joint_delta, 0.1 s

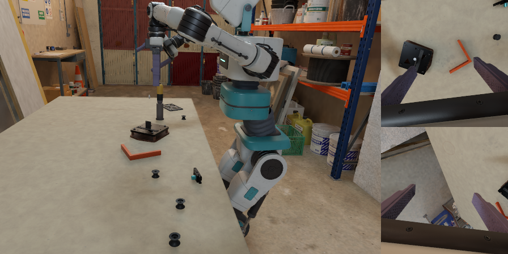R joints 60 94 -46 130 81 -40 -27, 504 -299 339, 81 34 -47, -58 45 -68, 128. L joints 114 28 -91 96 -68 98 -110, 430 95 298, 0 0 -100, 0 100 0, 128. Torso joints 327. Base. Camera 381 1245 491, -8 -94 -32, -100 7 4

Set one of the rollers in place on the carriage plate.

R505470523492548384625500 B500500500
